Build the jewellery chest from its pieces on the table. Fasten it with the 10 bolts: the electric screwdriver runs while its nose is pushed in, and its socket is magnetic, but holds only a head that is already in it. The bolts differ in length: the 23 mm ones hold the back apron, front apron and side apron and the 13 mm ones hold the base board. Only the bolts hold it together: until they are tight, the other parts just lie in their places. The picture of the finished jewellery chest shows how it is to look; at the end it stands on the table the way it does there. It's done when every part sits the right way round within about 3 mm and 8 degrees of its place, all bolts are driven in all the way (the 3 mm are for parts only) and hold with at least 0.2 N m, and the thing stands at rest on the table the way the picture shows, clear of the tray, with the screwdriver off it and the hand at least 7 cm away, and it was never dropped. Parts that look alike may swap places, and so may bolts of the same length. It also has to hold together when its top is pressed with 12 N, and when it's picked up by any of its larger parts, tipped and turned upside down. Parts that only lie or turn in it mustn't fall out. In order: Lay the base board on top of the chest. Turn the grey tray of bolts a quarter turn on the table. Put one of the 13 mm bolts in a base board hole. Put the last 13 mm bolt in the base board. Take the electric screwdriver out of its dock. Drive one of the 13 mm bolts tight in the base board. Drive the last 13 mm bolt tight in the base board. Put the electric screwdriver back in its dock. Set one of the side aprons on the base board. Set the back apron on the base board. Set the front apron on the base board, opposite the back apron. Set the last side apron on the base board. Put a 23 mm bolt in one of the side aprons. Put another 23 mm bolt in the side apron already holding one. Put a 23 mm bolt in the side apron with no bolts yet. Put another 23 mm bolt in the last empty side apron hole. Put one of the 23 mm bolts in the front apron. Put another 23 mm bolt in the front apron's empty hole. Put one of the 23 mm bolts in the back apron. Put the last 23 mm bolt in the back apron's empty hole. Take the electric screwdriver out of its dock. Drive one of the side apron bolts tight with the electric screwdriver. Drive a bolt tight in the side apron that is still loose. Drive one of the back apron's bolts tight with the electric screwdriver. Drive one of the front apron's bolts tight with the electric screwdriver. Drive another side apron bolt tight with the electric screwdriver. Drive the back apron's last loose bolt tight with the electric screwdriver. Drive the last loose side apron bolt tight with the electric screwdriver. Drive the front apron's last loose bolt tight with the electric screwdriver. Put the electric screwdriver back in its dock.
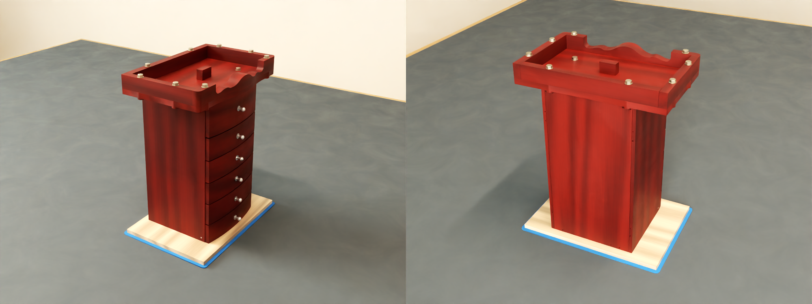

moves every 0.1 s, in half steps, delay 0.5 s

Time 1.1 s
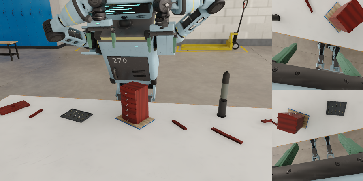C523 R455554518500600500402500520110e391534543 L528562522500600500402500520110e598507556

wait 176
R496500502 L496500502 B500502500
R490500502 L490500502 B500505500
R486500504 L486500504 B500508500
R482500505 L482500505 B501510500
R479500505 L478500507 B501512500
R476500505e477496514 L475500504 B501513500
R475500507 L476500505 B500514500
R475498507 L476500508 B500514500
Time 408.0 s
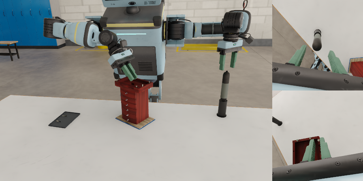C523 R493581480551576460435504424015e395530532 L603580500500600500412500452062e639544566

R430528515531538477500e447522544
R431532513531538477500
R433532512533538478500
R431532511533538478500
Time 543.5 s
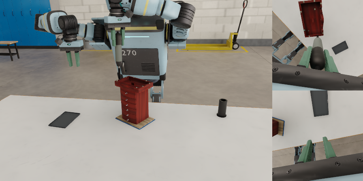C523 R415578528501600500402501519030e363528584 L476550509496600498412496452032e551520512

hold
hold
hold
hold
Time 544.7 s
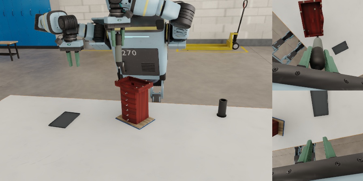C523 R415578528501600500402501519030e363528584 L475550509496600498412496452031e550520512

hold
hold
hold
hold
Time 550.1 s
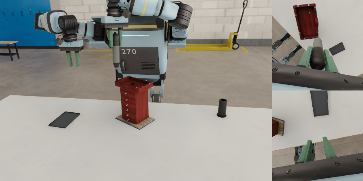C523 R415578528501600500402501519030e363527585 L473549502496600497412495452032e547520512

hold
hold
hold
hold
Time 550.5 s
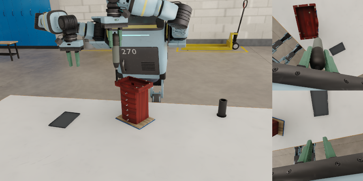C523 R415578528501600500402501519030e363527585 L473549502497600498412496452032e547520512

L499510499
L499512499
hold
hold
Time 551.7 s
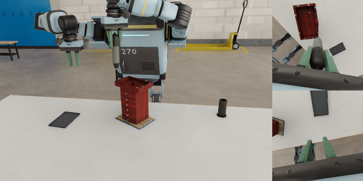C523 R415578528501600500402501519030e363527585 L473550502497600498412496452032e547520512

hold
hold
hold
hold
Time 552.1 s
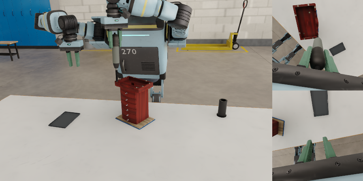C523 R415578528501600500402501519030e363527585 L473550502497600498412496452032e547521512

hold
L499512499
hold
hold
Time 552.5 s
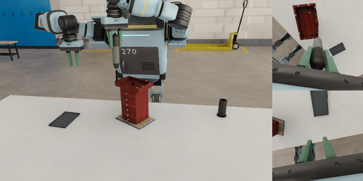C523 R415578528501600500402501519030e363527585 L473550502496600497412496452032e547521512

hold
hold
hold
hold
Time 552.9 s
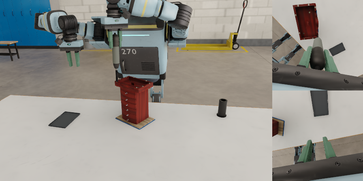C523 R415578528501600500402501519030e363527585 L473550502496600497413496451032e547521512

Le488542489
hold
hold
hold
hold
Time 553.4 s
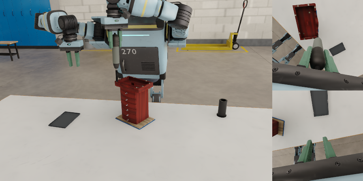C523 R415578528501600500402501519030e363527585 L473550502497600497412496452032e547521512

hold
hold
hold
hold
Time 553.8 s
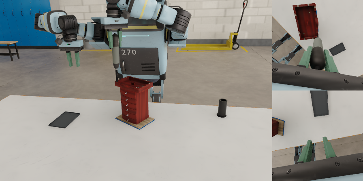C523 R415578528501600500402501519030e363527585 L473550502497600497412496452032e545525511

hold
hold
hold
hold
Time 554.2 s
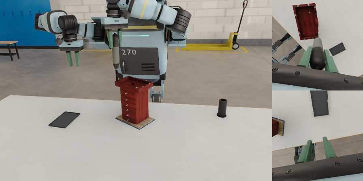C523 R415578528501600500402501519030e363527585 L473550502497600497412496452032e545525511

hold
L500508497
L499494499e504484504
L501478499e506464511
L507468498e511458512
L520464499e521458513
L541464499e545452513
L565480497e569460511
L585482496e588468510
L599494495501500499500e597488506
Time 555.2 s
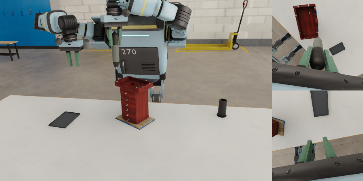C523 R415579528501600500402501519030e363527585 L473548501497600498412496452032e546521512

L603502499e600490512
L601504502e597494518
L599506500501500499500
L599508498
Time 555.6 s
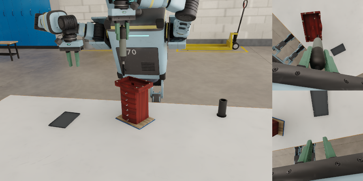C523 R415578528501600500402501519030e363527585 L484541501496600497412496452032e555512514

L598510496e588520522
L598512496
L598512499
L596514498501500499500
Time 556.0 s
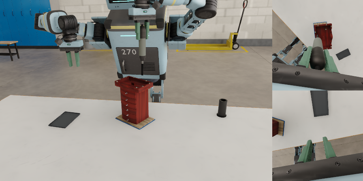C523 R415579528501600500402501519030e363527585 L506543501497600498412496452032e578510517

L598514496e571528537
L598516496500500497500
L595518496
L592522497501500499500
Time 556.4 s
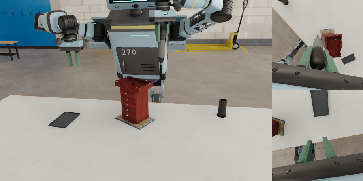C523 R415578528501600500402501519030e363527585 L528545500497600498412497452032e597515522

L589526497e556534548
L589528500
L592530502
L592530502501500499500
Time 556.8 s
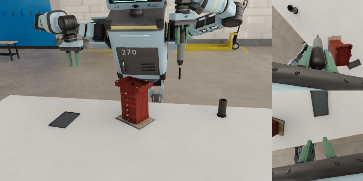C523 R415578528501600500402501519030e363527585 L550549500498600499412498452032e614522530

L592532499
L592534497e535528553
L588538498
L579540502
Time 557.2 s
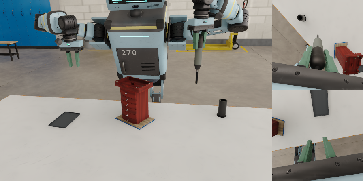C523 R415578528501600500402501519030e363528585 L570556500498600499412498452032e626530540

L564542501
L542536498
L520532496
L504526498
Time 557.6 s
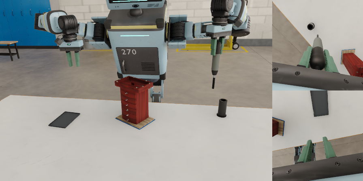C523 R415578528501600500402501519030e363527585 L591563499499600500412499452032e636539552

L499512501
L499502501
hold
hold
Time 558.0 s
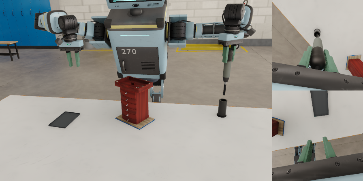C523 R415578528501600500402501519030e363526585 L603573500499600500412499452032e640543562

hold
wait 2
L500500500
L499508501501500499500
L499518504
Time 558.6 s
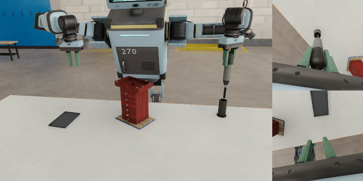C523 R415578528501600500402501519030e363526585 L603576499499600500412499452032e640544563

L499524504
L502528504
L500534503
L501542501
L501550501
L499552501
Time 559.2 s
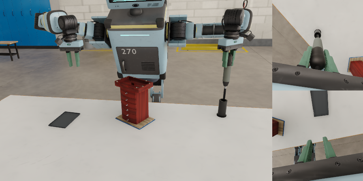C523 R415578528501600500402501519030e363526585 L603578500500600500412500452032e640545563

L499540501
L499524501
L497516500
L497514500
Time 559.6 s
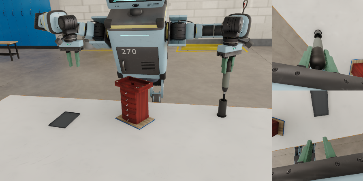C523 R415578528501600500402501519030e363526585 L603586500500600500412500452032e641546565

L500514500
L503512500
L503506500
hold
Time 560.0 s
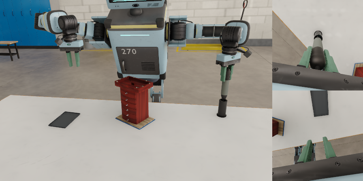C523 R415578528501600500402501519030e363526585 L603596500500600500412500452032e642547567

hold
hold
hold
hold
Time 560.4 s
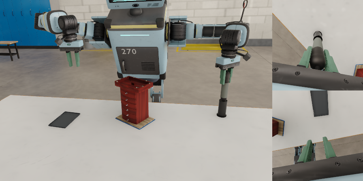C523 R415578528501600500402501519030e363526585 L603599500500600500412500452032e642547567

hold
L501502501501500499524
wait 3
L499494499
L500478500
L501462501
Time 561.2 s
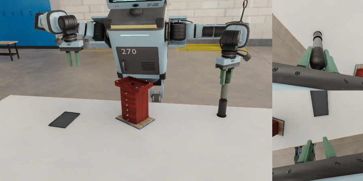C523 R415578528501600500402501519030e363526585 L603599500499600500412499452036e642547567

L501448501
L500438503
L500434500
L500440497
